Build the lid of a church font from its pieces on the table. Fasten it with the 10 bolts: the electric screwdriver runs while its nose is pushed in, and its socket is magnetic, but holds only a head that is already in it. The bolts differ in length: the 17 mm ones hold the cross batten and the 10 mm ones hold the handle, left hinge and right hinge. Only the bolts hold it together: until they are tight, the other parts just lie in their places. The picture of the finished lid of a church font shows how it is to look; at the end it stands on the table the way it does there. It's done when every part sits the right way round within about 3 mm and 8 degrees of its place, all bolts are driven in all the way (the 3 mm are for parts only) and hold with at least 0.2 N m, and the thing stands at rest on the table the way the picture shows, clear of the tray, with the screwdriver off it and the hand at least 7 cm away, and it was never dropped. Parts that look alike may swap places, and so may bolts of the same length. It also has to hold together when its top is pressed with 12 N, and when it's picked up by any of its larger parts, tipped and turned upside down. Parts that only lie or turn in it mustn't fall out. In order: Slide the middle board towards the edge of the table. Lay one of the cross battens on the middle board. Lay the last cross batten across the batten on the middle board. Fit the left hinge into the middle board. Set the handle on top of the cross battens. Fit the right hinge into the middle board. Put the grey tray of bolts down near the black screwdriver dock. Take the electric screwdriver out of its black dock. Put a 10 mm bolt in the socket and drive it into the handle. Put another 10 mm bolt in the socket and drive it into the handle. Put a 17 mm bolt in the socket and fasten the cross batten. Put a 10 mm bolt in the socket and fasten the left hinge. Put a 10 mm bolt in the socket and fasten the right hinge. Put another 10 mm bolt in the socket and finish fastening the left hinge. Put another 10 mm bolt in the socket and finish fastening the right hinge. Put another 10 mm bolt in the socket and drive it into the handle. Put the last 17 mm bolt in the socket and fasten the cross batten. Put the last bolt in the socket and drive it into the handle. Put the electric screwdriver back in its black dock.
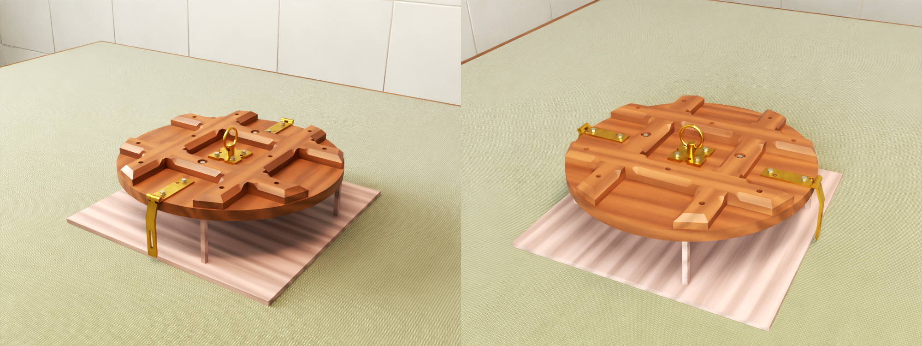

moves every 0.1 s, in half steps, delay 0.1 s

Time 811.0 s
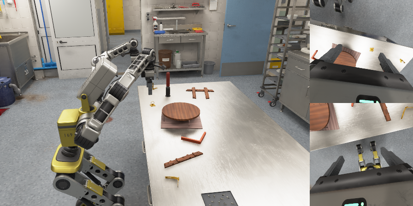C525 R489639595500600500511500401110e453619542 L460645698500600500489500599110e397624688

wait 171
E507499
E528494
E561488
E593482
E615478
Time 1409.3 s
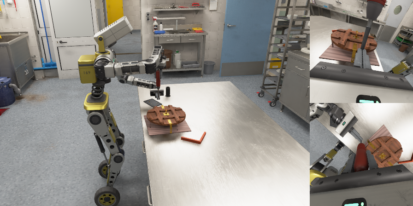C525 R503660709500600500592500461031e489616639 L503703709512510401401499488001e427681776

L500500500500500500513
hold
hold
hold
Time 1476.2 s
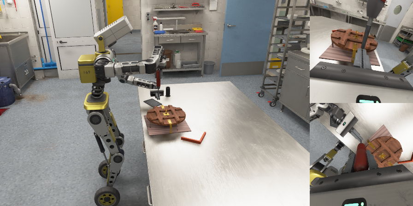C525 R503660709500600500592500461031e489616639 L503703708512510401401500488002e428681775

R498486500
R500490500
R500494500
hold
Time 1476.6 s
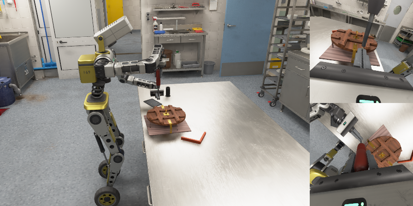C525 R503658709500600500592500461031e489615639 L503703708512510401401500488002e428681775

hold
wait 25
L500500500504500501500
L500502500508500501500
L500502500512500500500
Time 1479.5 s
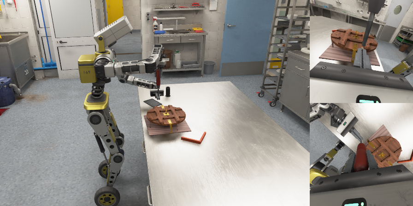C525 R503658709500600500592500461031e489615639 L503703708512511401401500488002e428681776

L500502500514500500500
L502502500514500502500
L502502498510500502500
hold
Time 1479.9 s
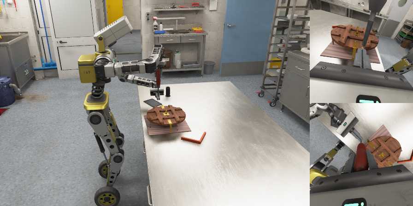C525 R503658709500600500592500461031e489615639 L503704708511521403401500488002e428679778

L500502500
hold
L498500500
hold
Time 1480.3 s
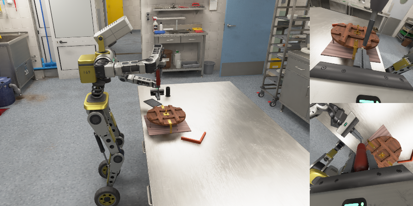C525 R503658709500600500592500461031e489615639 L504704708511522403401500488002e429679779

hold
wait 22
R500500500
R500502500
R500504498
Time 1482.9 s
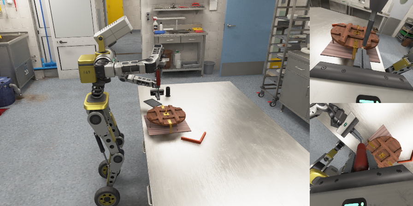C525 R503658709500600500592500461031e489615639 L503704708511522403401500488002e428679779

R501506496 L500498500
R503508496
R502508498
R500508500e500498498
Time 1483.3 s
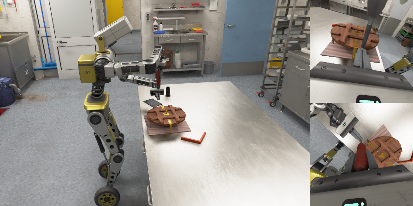C525 R504660708500600500592500461031e489616638 L503704708511522403401500488002e428679779

R500508500 Le500502500
R500508500
R500510500
R500508500
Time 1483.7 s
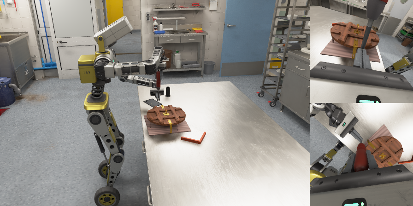C525 R504662709500600500592500461031e489617638 L503705708511523403401500488002e428679779

R500510498
R500510498
hold
R500506500
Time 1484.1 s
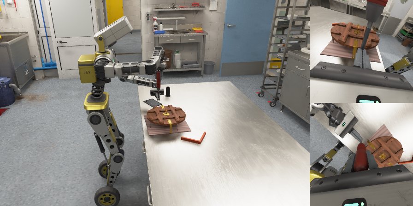C525 R504663708500600500592500461031e489617638 L503705708511523403401500488001e428679779

hold
L500496500
R500502500
R500498500
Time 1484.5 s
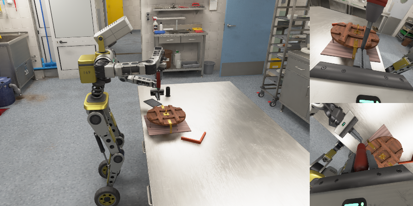C525 R504663708500600500592500461031e489617638 L503705708511523403401500489002e428679779

R500496502
R500498502
hold
hold
